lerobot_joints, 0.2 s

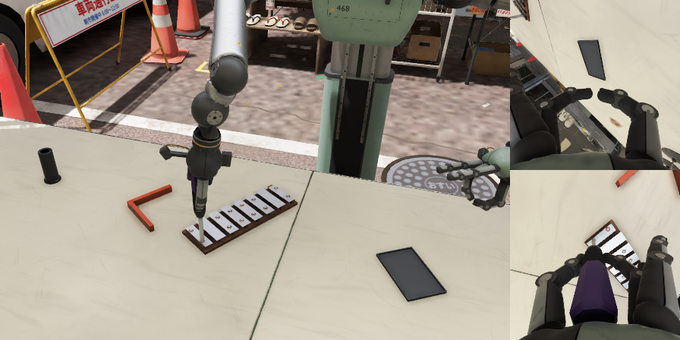R joints 95 13 -130 44 -68 22 -77, 699 -277 145, 3 -15 -99, -93 -36 3, 20, tips 0 -21 144, 23 87 142, 0 17 144, -23 78 145. L joints 47 82 -74 109 -26 6 38, 530 323 142, 49 -52 -70, -11 76 -64, 6, tips 0 13 129, 23 -103 129, 0 -11 130, -23 -100 132. Torso joints 770. Base. Camera 1503 81 808, -80 -23 -56, -28 96 1
{"right_j1.pos": 94.6, "right_j2.pos": 12.7, "right_j3.pos": -129.8, "right_j4.pos": 43.8, "right_j5.pos": -68.0, "right_j6.pos": 22.4, "right_j7.pos": -76.7, "right_grip.pos": 16, "right_thumb_x.pos": 0.0, "right_thumb_y.pos": -20.5, "right_thumb_z.pos": 143.6, "right_index_x.pos": 23.0, "right_index_y.pos": 86.7, "right_index_z.pos": 141.5, "right_middle_x.pos": 0.0, "right_middle_y.pos": 17.1, "right_middle_z.pos": 144.3, "right_ring_x.pos": -23.0, "right_ring_y.pos": 77.6, "right_ring_z.pos": 145.2, "left_j1.pos": 47.2, "left_j2.pos": 82.0, "left_j3.pos": -73.5, "left_j4.pos": 109.4, "left_j5.pos": -25.6, "left_j6.pos": 5.7, "left_j7.pos": 37.7, "left_grip.pos": 5, "left_thumb_x.pos": 0.0, "left_thumb_y.pos": 12.7, "left_thumb_z.pos": 129.1, "left_index_x.pos": 23.0, "left_index_y.pos": -102.5, "left_index_z.pos": 128.9, "left_middle_x.pos": 0.0, "left_middle_y.pos": -10.9, "left_middle_z.pos": 130.5, "left_ring_x.pos": -23.0, "left_ring_y.pos": -99.7, "left_ring_z.pos": 131.7, "t1.pos": 770.2, "forward.pos": 0.0, "left.pos": 0.0, "turn_left.pos": 0.0}

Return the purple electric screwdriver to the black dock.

{"right_j1.pos": 94.0, "right_j2.pos": 12.4, "right_j3.pos": -130.1, "right_j4.pos": 43.1, "right_j5.pos": -67.8, "right_j6.pos": 22.7, "right_j7.pos": -76.9, "right_grip.pos": 4, "right_thumb_x.pos": 0.0, "right_thumb_y.pos": 1.5, "right_thumb_z.pos": 134.6, "right_index_x.pos": 23.0, "right_index_y.pos": 88.7, "right_index_z.pos": 139.9, "right_middle_x.pos": 0.0, "right_middle_y.pos": -16.0, "right_middle_z.pos": 125.6, "right_ring_x.pos": -23.0, "right_ring_y.pos": 77.6, "right_ring_z.pos": 145.3, "left_j1.pos": 47.3, "left_j2.pos": 81.9, "left_j3.pos": -73.5, "left_j4.pos": 109.3, "left_j5.pos": -25.7, "left_j6.pos": 5.7, "left_j7.pos": 37.8, "left_grip.pos": 5, "left_thumb_x.pos": 0.0, "left_thumb_y.pos": 12.4, "left_thumb_z.pos": 128.7, "left_index_x.pos": 23.0, "left_index_y.pos": -102.0, "left_index_z.pos": 129.3, "left_middle_x.pos": 0.0, "left_middle_y.pos": -11.4, "left_middle_z.pos": 130.4, "left_ring_x.pos": -23.0, "left_ring_y.pos": -103.3, "left_ring_z.pos": 128.3, "t1.pos": 769.9, "forward.pos": -0.1, "left.pos": -0.1, "turn_left.pos": 0.0}
